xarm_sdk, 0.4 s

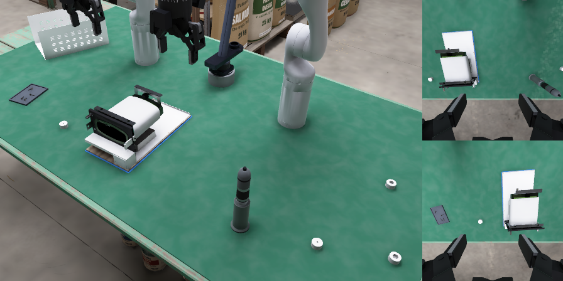R 428 -167 329, 0 0 -100, 0 100 0, 85. L 427 169 355, 0 0 -100, 0 100 0, 85. Camera 1078 749 826, -61 -45 -65, -60 80 1
right.set_servo_cartesian([428.2, -167.0, 328.7, 180.0, -0.1, 180.0])
right.set_gripper_position(849)
left.set_servo_cartesian([427.2, 168.8, 355.4, -179.8, -0.1, -179.9])
left.set_gripper_position(850)

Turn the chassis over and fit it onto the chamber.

right.set_servo_cartesian([424.1, -174.4, 325.6, 180.1, -0.4, 176.6])
right.set_gripper_position(451)
